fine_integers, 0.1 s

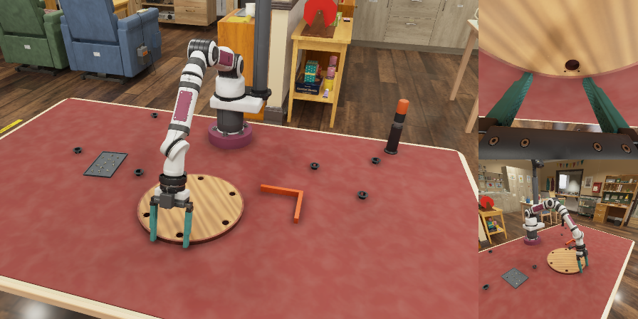R 586 11 18, 35 1 -94, -2 100 1, 80. Camera 1225 368 724, -81 -22 -54, -27 96 1
58567,1083,1815,-211,27810,118,8000

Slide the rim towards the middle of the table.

57239,926,1717,-194,27932,95,8000
